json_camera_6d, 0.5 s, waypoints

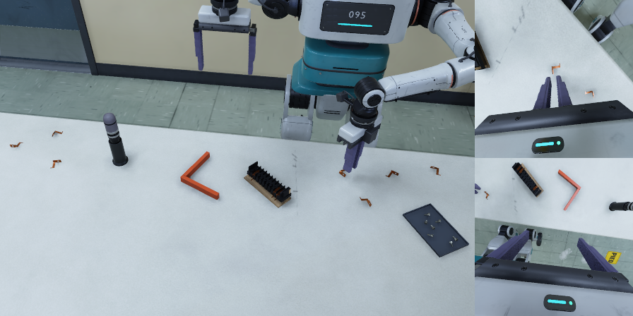R -33 -255 1215, 0 71 70, -99 -10 10, 128. L 329 22 1269, 0 72 70, 75 -46 47, 14. Base. Camera 961, 0 -71 -70
{"right": {"position": [-0.033, -0.255, 1.215], "rotation": [-0.141, 0.693, -0.707, -0.990, -0.101, 0.099], "gripper": 0.128}, "left": {"position": [0.329, 0.022, 1.269], "rotation": [-0.658, -0.526, 0.539, 0.753, -0.459, 0.471], "gripper": 0.014}, "base": [0.000, 0.000, 0.000]}

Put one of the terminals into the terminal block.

{"right": {"position": [-0.033, -0.255, 1.215], "rotation": [-0.141, 0.693, -0.707, -0.990, -0.101, 0.099], "gripper": 0.128}, "left": {"position": [0.324, 0.050, 1.300], "rotation": [-0.601, -0.559, 0.571, 0.799, -0.420, 0.430], "gripper": 0.014}, "base": [0.000, 0.000, 0.000]}
